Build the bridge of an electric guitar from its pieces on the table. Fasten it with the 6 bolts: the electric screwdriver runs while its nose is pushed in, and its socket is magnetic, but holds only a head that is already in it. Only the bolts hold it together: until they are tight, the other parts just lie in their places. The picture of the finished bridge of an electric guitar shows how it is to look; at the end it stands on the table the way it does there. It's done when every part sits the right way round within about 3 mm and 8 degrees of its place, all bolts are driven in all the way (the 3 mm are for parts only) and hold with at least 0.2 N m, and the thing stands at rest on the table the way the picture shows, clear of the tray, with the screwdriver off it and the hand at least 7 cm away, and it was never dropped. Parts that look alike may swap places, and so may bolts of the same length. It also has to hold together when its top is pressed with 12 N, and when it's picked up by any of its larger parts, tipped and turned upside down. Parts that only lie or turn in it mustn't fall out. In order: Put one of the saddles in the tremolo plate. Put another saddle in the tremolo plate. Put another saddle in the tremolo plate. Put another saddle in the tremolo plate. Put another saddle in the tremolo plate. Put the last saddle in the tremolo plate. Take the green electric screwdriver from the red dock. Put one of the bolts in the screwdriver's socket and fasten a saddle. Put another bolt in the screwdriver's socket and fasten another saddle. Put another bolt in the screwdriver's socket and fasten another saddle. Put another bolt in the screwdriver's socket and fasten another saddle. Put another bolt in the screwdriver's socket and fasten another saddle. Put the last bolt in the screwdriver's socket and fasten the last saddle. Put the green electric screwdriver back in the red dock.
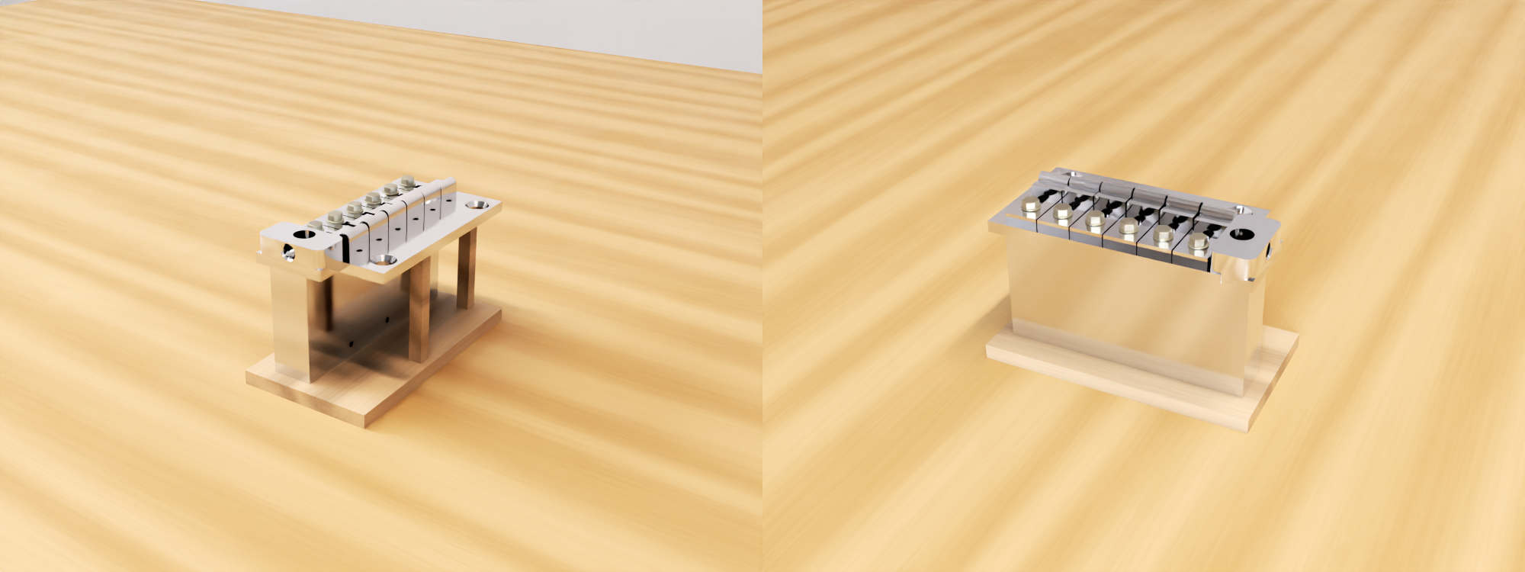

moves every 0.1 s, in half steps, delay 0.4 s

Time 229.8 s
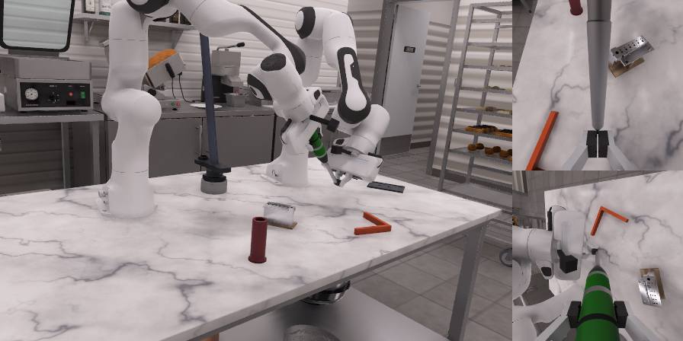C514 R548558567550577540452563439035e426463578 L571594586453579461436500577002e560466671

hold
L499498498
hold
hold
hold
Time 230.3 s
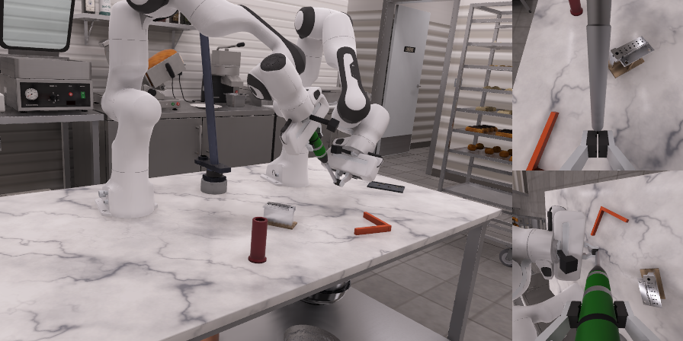C514 R548558567550577540452563439035e426463578 L571594585453579461436500577002e559466672

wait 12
R500500500503504500500
R500500500511514507500
R500500500516526513500
R500500500519530516500
R500498500517526514500
R502498499511514507500 L500500500
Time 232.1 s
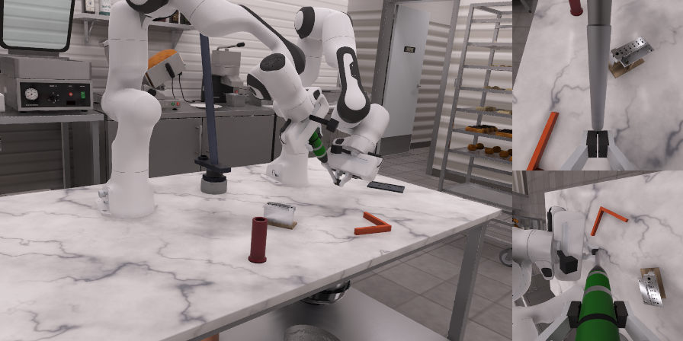C514 R548558567551576540450564442035e426463578 L571594585453579461436500577002e559466672

R500498500
hold
hold
hold
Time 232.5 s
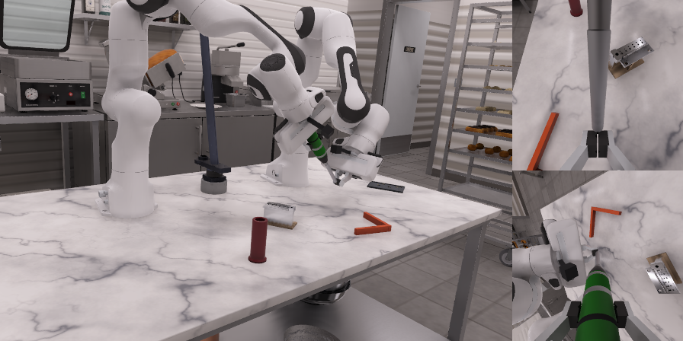C514 R548558567550577540433564461035e426463578 L571594585452579461437500577002e559466672

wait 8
L500502500500500500514
L500502500500500500512
hold
hold
hold
hold
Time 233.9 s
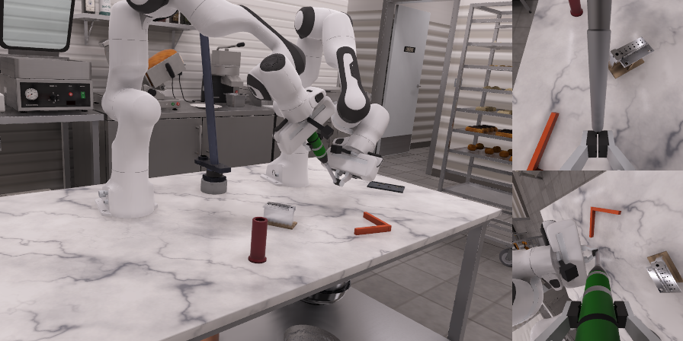C514 R548558567550577540433564462035e426463578 L571594585452579461437500577002e559466672

hold
hold
hold
hold
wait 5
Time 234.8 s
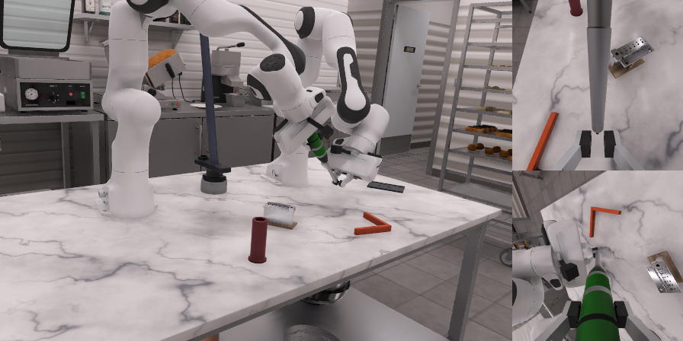C514 R548558567551576540433564462035e426463578 L571594585452579461436500577014e559466671

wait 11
R497492497 L503494503
R492486494 L509486508
R489484493498498501500e478498474 L520484517502502499500
R487490498495498504500 L529486528502504496503
R483496501489494509500 L544496546502506493500
R481498503485490513500 L559504563504508489500
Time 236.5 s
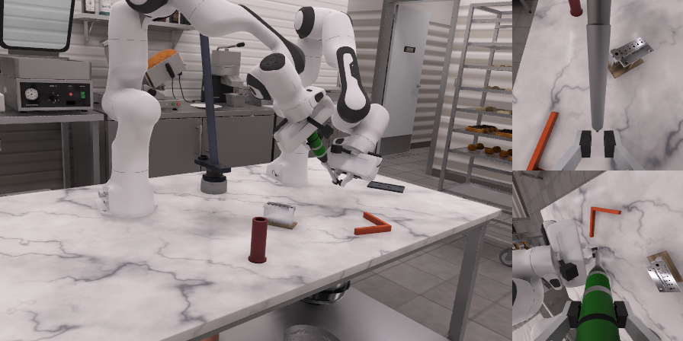C514 R547557566550577540433564462035e426463578 L571593586452579461436500577014e559465672

R480498504481486518500 L568516574505512488496
R476502509478484521500 L570522574507512486500
R475502511477484519500 L570524577507512486500
R476502509477484519500 L570520580508512485500
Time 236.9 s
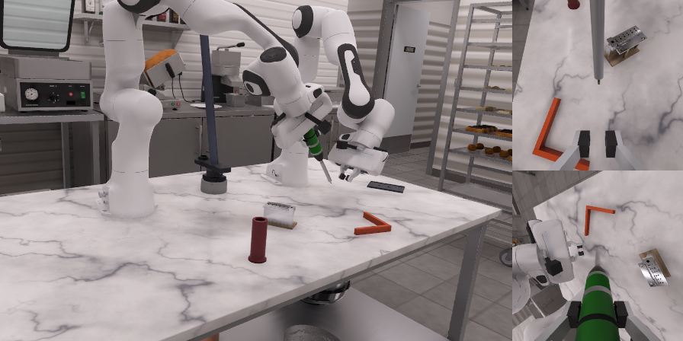C514 R544556566545581537431558456035e421462573 L579591594454581464439501579017e557464676

R477504507476484521500 L571520581508512485500
R477506507477484522500 L573518580507512486500
R477508507478486521500 L572518583507512486500
R478508508479486518500 L569518585506510485500
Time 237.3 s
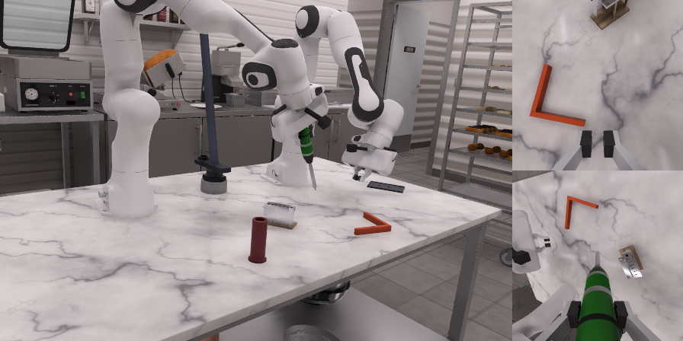C514 R539556568528592526430538440035e419462573 L594595610460587471447504585012e559463680

R482508507482488515500 L569520585507510486500
R487508506486490514500 L569520585507510486500
R490514503489492512500 L567520585507510486500
R493518504492494506500 L562520586507510486500
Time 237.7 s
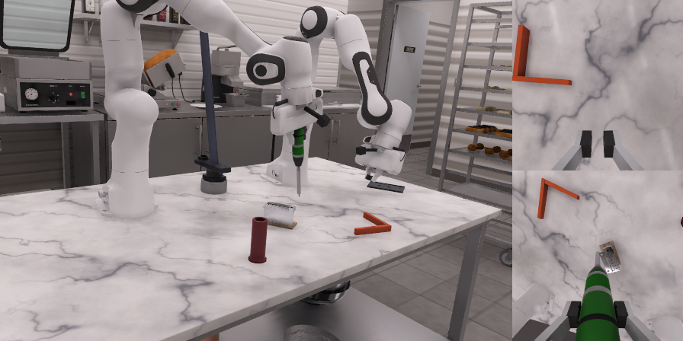C514 R534558569511599511433515427035e419462574 L609599628467592479456505589012e562463682

R496518501497498503500 L559522589507510486500
R500514500 L555522593506512485500
R500508500 L549524595506512485500
L543524597507510486500
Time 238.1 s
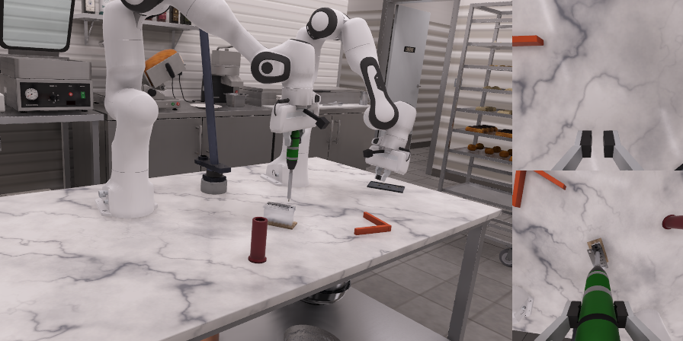C514 R531561570501600501438501422035e421462577 L623603646474595485463505593012e568464685

L535522601508510485500
L528522602507512484500
R500498500498500501500 L524520603506512485500
L521522603507510486500
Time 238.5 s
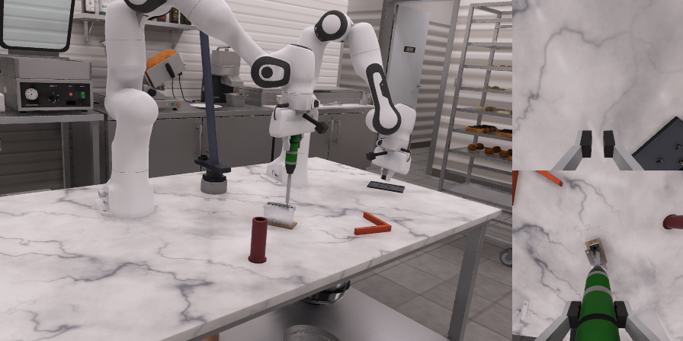C514 R531564570500600501438501422035e423462578 L635609669483598491473504596012e575466688

L519520591507508486500
L513520578505508488500
L510518562505506490500
L507520546505504493500
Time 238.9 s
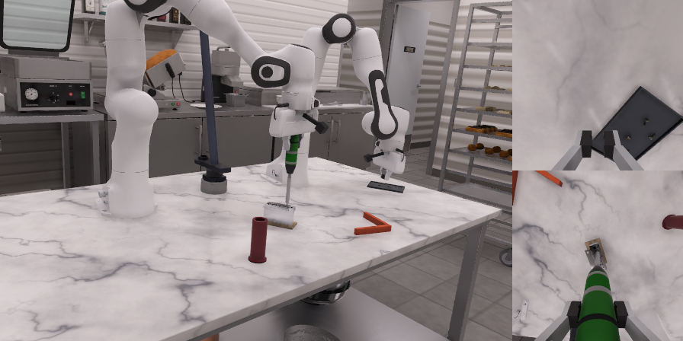C514 R531564570500600500438500422035e423462578 L640612688492600496481503598012e579467691

L506518526
L503516510
hold
L500504500
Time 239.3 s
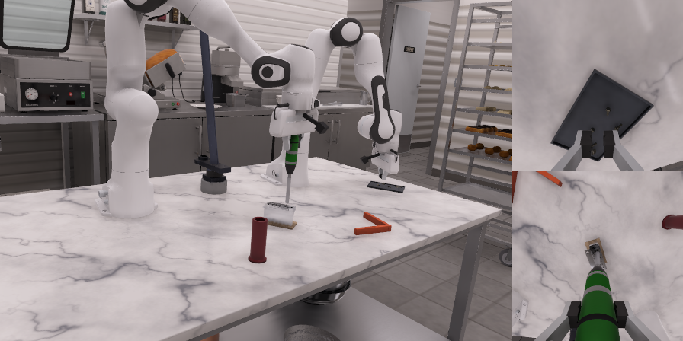C514 R531564570500600500438500422035e423462578 L642616704499600499487501599012e584470695

hold
hold
hold
hold
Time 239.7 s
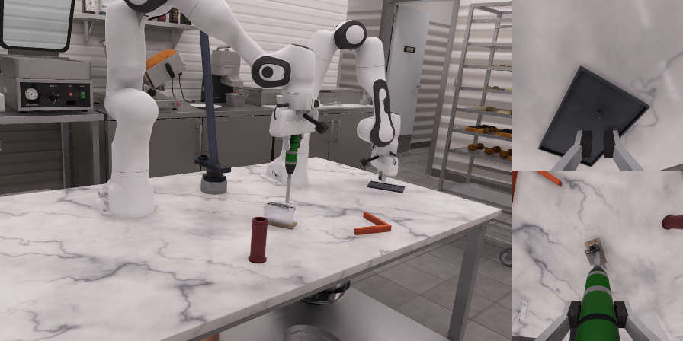C514 R531564570500600500438500422035e423462578 L643619706500600500487500599012e588472696

hold
hold
hold
hold
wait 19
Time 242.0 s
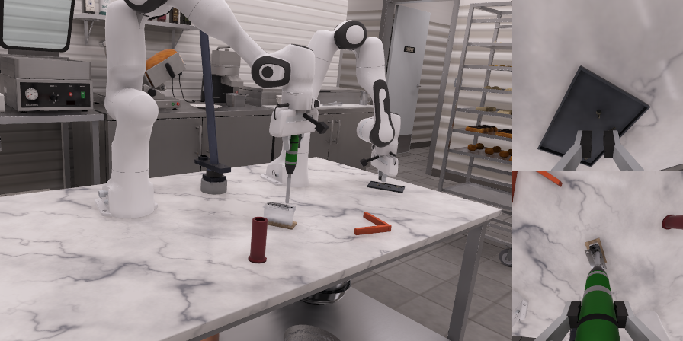C514 R531564570500600500438500422035e423462578 L643619706500600500487500599012e588472696

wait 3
R500500500
R503504500
R503504500 L498502501
R503504500 L498506501500496500500
R500502500 L500514500500492500500
R500502500 L500522500500490500500
R500500500 L498522501500492500500
L501516502
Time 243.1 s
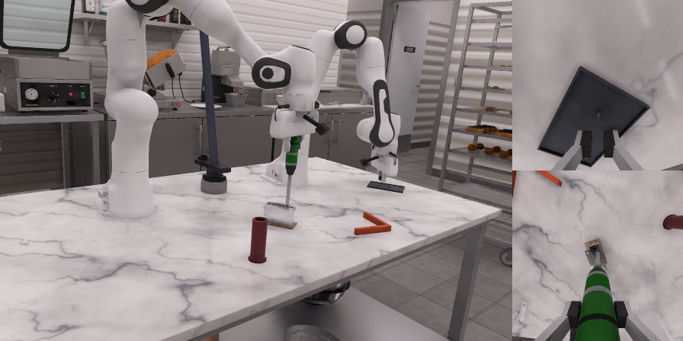C514 R532565570500600500438500422035e424462579 L643620706500600500486500599012e589472696

R499500498 L501510502
R499500498
L500502500
R500500500
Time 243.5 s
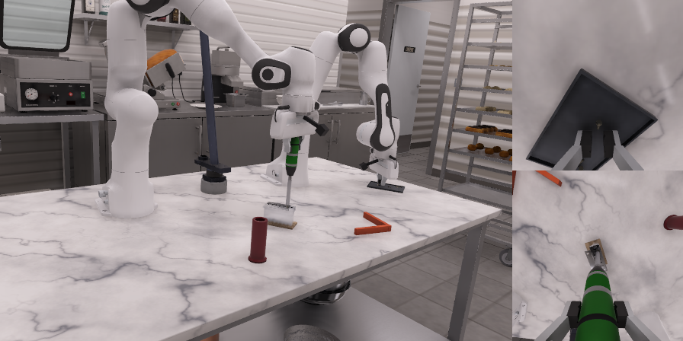C514 R532565570500600500438500422035e424462579 L643623706500600500480500598012e592475696

L500502500
L500502500
R501500502 L498502501
hold
hold
